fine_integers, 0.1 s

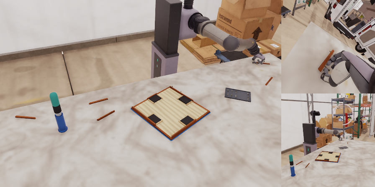R 459 -353 -1, 6 11 -99, 88 -47 0, 4, tips 14 28 91, 15 51 92, 5 37 60, -8 34 54. Base. Camera -861 -1488 914, 28 74 -61, 94 -35 0
45851,-35340,-107,-26346,-15737,-1621,399,1437,2754,9070,1518,5128,9181,520,3696,5955,-819,3375,5435,0,0,0

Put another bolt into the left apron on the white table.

45500,-35816,-176,-26346,-15739,-1638,399,1444,2752,9073,1526,5104,9197,520,3696,6155,-821,3371,5437,-13,0,0
